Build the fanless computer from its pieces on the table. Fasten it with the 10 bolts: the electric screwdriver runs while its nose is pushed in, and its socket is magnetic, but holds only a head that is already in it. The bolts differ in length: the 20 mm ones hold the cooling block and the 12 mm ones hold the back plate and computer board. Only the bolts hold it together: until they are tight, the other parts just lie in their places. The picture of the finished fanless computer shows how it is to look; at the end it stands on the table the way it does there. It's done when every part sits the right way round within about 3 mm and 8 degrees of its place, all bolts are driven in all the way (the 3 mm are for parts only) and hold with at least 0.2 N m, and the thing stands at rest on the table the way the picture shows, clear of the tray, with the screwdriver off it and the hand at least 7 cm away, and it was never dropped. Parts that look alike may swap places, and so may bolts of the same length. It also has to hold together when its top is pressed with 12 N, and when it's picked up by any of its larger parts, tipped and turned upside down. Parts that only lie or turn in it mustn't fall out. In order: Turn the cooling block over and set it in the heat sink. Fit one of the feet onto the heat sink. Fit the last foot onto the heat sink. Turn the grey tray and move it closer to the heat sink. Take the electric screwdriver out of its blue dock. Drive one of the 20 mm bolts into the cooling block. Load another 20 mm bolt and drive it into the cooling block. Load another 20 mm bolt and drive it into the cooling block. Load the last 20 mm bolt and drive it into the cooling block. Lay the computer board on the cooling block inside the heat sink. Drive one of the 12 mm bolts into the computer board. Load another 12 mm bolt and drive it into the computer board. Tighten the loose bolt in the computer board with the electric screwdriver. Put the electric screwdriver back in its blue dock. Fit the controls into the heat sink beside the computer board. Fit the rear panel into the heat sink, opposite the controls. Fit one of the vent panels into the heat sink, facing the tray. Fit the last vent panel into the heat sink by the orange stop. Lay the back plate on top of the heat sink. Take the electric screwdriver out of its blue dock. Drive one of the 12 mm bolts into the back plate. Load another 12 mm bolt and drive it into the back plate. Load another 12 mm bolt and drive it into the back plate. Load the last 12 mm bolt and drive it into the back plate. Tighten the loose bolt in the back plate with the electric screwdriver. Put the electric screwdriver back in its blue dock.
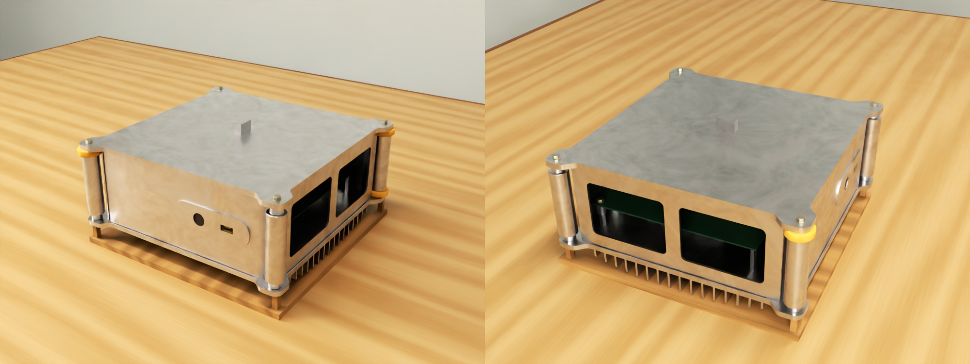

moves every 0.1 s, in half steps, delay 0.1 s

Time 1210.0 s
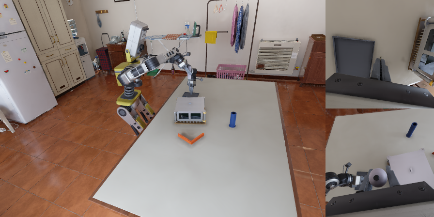C531 R544642614557581491484500401035e475596558 L550709647487589457457456422002e514643726

R456540526500506500500 L476486478443552475500
R479540512 L474486476443548471500
R494530505 L474484478443542467500
R500514500 L474482478441538465500
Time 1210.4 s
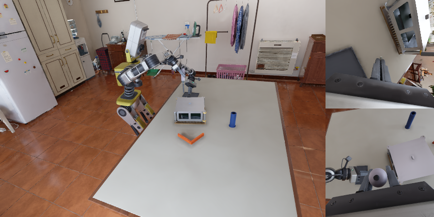C531 R534650621557581488480500402035e476595561 L544706642479568430425443467002e509651732

L474482480438534462500
L476482482438530458500
L476480480440526455500
L474480476439520453500
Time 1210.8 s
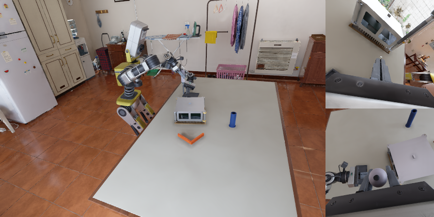C531 R534652621557581488480500402035e476596561 L539702638474539412408462511002e502662734

L475484466446512461500
L473490452463506473500
L477494446483504486500
L484498455493502495500
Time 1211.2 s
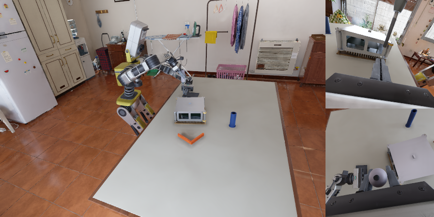C531 R534652621557581488480500402035e476596561 L534698630472512405404497528002e498674729

L491500473
hold
hold
hold
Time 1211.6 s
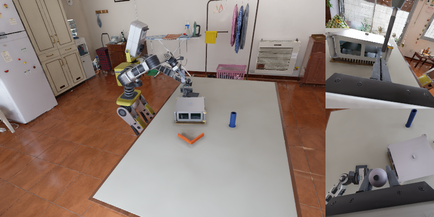C531 R534652620557581488480500402035e476596561 L532698624471509405404500529002e498676726

hold
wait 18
R500498504
R501498508
R503500514
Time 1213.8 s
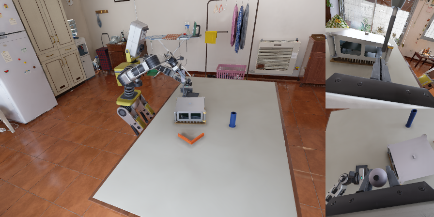C531 R534652621557581488480500402035e477596561 L532698624471510405404500529002e498676726

R507502515
R509504513
R507510507
R502512504
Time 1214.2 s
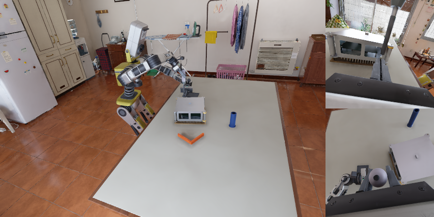C531 R536653624557582488480500402035e478596564 L532698624471510405404500529002e498676726

R500510502
R498508500
R498508500
R500510500
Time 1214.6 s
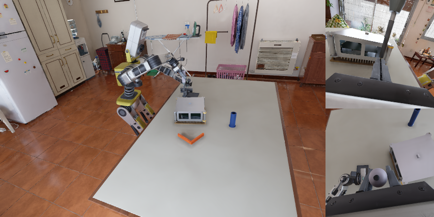C531 R536655624557581488480500402035e479597564 L532698624471510405404500529002e498676726

R500512500
R500514500
R498514498
R498512498
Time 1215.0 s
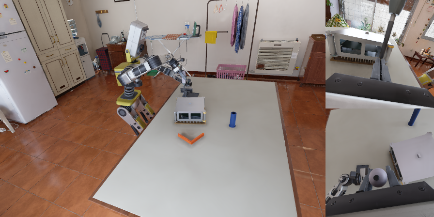C531 R536656624557581488480500402035e479598564 L532699624471510405404500529002e498676726

hold
R500504500 L500494500
R502500500
hold
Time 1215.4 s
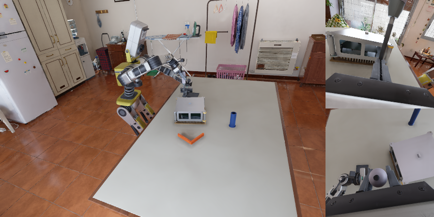C531 R536656624557581488480500402035e479598564 L532698624471510405404500529003e498676726

R500500500
R500500502
hold
hold
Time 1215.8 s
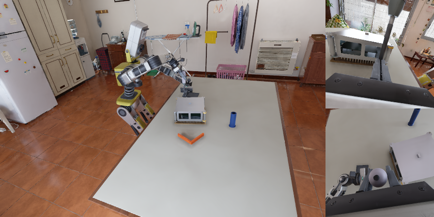C531 R536656624557581488480499402035e479598564 L532698624471510405404500529002e498676726

hold
hold
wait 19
L500500500500500500509
hold
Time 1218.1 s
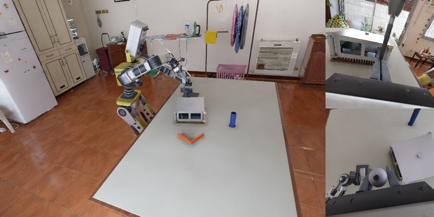C531 R536656624557582488480499402035e479598565 L532698624471510405404500529005e498676726

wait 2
L498498500
R500498500
R500496500 L500498502
R502494500 L502498504
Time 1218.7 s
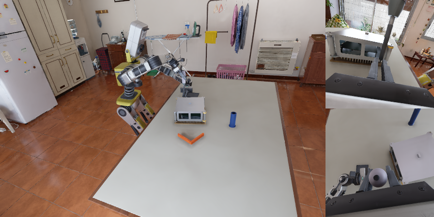C531 R536656624556582488480499402035e479598565 L532698624471510405404500529011e498676726

R502492500 L503502512
R500490500 L506502522
R497476494 L509498535502500498500
R493454485 L511490549506500495500
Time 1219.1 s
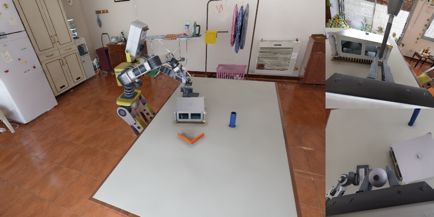C531 R536655624557582488480500402035e479598564 L532698627471510405404500529011e498675727

R487440467500502500500 L505474558521502484500
R481438446500506500500 L496452563541504470500
R475454422500512502500 L486436564557508461500
R469476408502518502500 L480430564562512458500
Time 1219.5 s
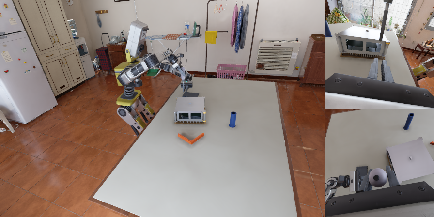C531 R534644617556582487478500402035e474593558 L533692638472529408405506531011e498665738

R465494403500522502500e454494438 L480428566564516458500
R465500403500526502500 L484426568565518460500
R465498403500526502500 L484424570567520462500
R467498401500526502500 L485424572567522466500
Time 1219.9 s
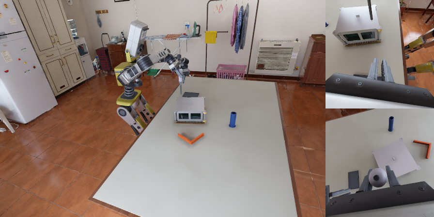C531 R527641597553582479463500407035e464592544 L529677653480574436413517547011e499644747

R466496399500526502500 L486422570567524470500
R467496401500526500500e443510451 L486422566564524474500e540440458
R467498403498526500500 L489432551554522481500
R465498403498526500500 L493452537539516488500e521450472
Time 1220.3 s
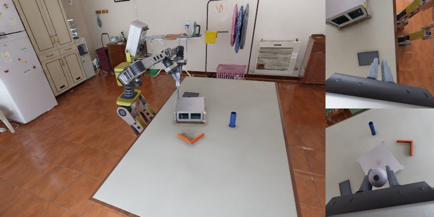C531 R520641575547583470446500416035e452595532 L526660668495598481426509566011e505632742

R465498407498524498500e442520461 L496474520524510496500
R468498413498522498500 Le503482492
R475500428498518500500 L498500502
R485494451500514498500 L500496500500500500500
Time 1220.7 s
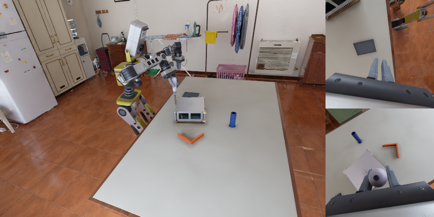C531 R513641557542582462433500425035e440600524 L525654673500600500431500573011e508625738

R490498475
R495498490 L500502500
hold
hold
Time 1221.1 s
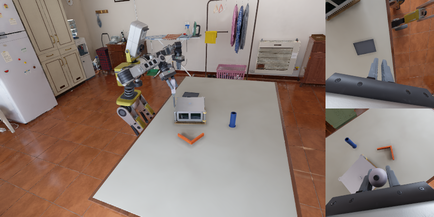C531 R510641547540582458428500431035e436602521 L525653673500600500431500573011e508624738

hold
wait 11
R500502500
R498506500
R498510500
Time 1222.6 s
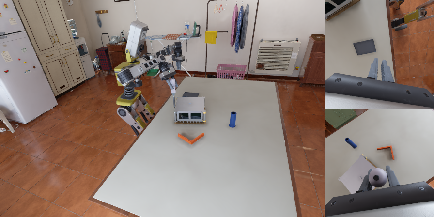C531 R510641548540582458428500431035e436602521 L525653673500600500431499573011e508624738

R498508500
R498508500
R498508500
R500508500
